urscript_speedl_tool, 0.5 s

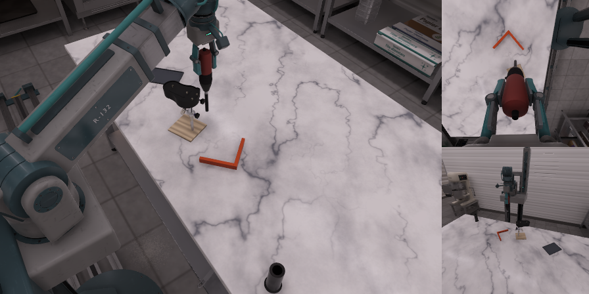R -45 600 806, 1 100 -1, -82 0 -58, 37. Base. Camera 972, 0 76 65, 100 0 0

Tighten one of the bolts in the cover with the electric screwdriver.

speedl(in_tool([-0.146, -0.046, -0.008, -0.01, -0.01, -0.21]), a=5)
rq_move(255)
set_base([0.000, 0.000, 0.000])
